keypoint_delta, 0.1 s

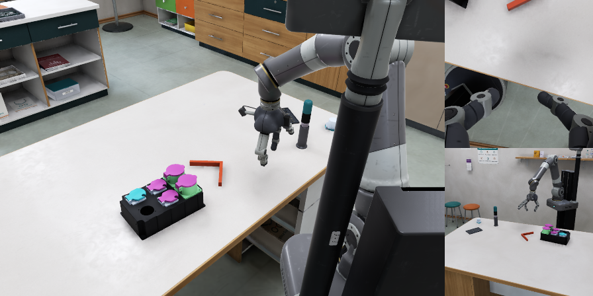R 161 717 1010, 7 100 3, 47 -6 88, 61, tips 0 -43 176, 30 125 157, 0 41 178, -30 125 157. Base. Camera 915, 1 57 82, 100 -1 0

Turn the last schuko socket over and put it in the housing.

R523488534525500497497500500t500500500m500500500r500500500 B500500500
